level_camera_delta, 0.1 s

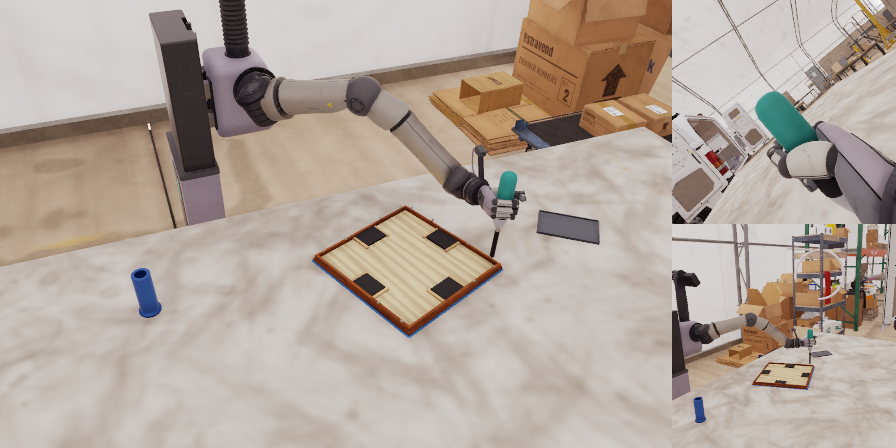R 403 726 1005, 92 -10 -38, -39 -9 -92, 0, tips 30 49 88, 16 28 65, 5 26 63, -7 23 59. Base. Camera 914, 0 61 79, 100 0 0

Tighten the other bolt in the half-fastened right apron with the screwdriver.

R499499502500500500500t499511493i500508477m500513484r499512483 B500500500
